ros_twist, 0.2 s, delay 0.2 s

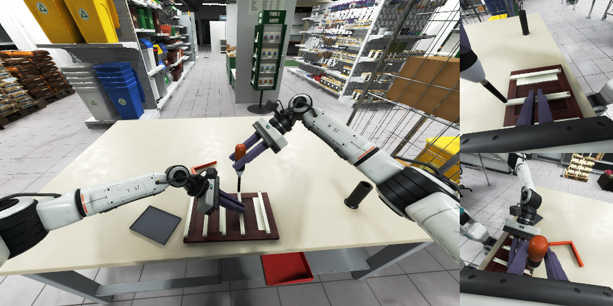R 546 -52 195, -13 75 -65, 98 17 0, 36. L 469 -67 38, -3 -74 -67, -100 3 0, 8. Base. Head -4 38. Camera 156 -6 536, 79 -6 -61, -7 -100 0

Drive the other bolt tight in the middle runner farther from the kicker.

right_twist: {linear: {x: -0.001, y: -0.008, z: 0.002}, angular: {x: 0.00, y: 0.00, z: 0.00}}
right_gripper: {position: 0.026}
left_twist: {linear: {x: 0.000, y: 0.000, z: 0.000}, angular: {x: 0.00, y: 0.00, z: 0.00}}
left_gripper: {position: 0.009}
cmd_vel: {linear: {x: 0.000, y: 0.000}, angular: {z: 0.00}}
head: {pan: 0.00, tilt: 0.00}
